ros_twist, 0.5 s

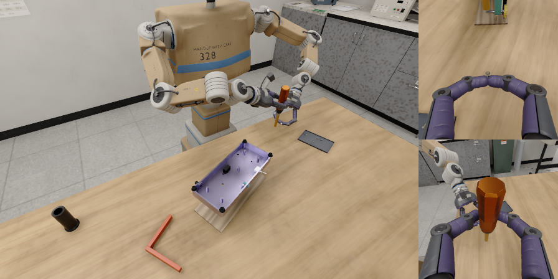R 450 62 292, 2 92 -39, 99 -8 -12, 22, tips 0 -19 145, 0 19 146. L 399 166 96, 35 -69 -64, -91 -42 -5, 0, tips 0 6 129, 0 -7 130. Base. Camera 911 -503 717, -65 35 -68, 49 87 -2

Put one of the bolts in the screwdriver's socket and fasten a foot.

right_twist: {linear: {x: 0.000, y: 0.000, z: 0.000}, angular: {x: 0.00, y: 0.00, z: 0.00}}
right_gripper: {position: 0.007}
right_thumb: {thumb_x: 0.000, thumb_y: 0.000, thumb_z: 0.000}
right_index: {index_x: 0.000, index_y: 0.000, index_z: 0.000}
left_twist: {linear: {x: 0.004, y: -0.027, z: 0.009}, angular: {x: -0.19, y: -0.13, z: 0.19}}
left_gripper: {position: 0.000}
left_thumb: {thumb_x: 0.000, thumb_y: 0.000, thumb_z: 0.000}
left_index: {index_x: 0.000, index_y: 0.000, index_z: 0.000}
cmd_vel: {linear: {x: 0.000, y: 0.000}, angular: {z: 0.000}}
